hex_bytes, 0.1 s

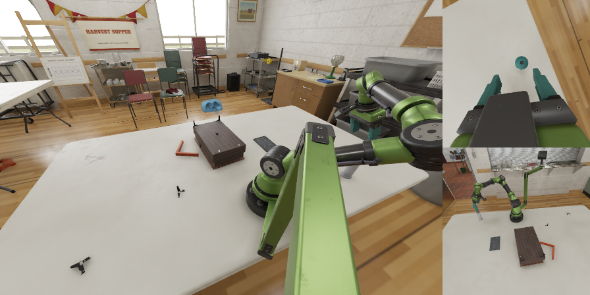R 581 326 526, 43 90 2, 12 -3 -99, 70. Camera 561, 0 60 80, 100 0 0

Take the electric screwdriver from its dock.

8128358388197DB842418
